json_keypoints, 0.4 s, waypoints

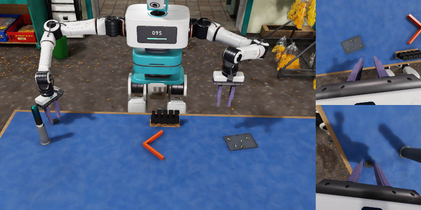R 385 -533 24, 0 0 -100, 88 -47 0, 44. L 432 331 202, 1 0 -100, 0 -100 0, 41. Base. Camera 1529 54 1082, -77 -2 -64, -4 100 1
{"right": {"points": [384.4, -533.4, 143.8, 356.8, -518.4, 23.7, 413.0, -548.5, 24.0]}, "left": {"points": [431.1, 330.3, 322.2, 432.5, 300.4, 202.1, 432.3, 360.9, 202.3]}, "base": [0.0, 0.0, 0.000]}

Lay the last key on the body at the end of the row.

{"right": {"points": [382.9, -533.4, 141.8, 359.0, -520.5, 21.7, 408.1, -546.9, 22.0]}, "left": {"points": [431.0, 330.2, 322.3, 432.5, 300.3, 202.2, 432.2, 360.8, 202.3]}}
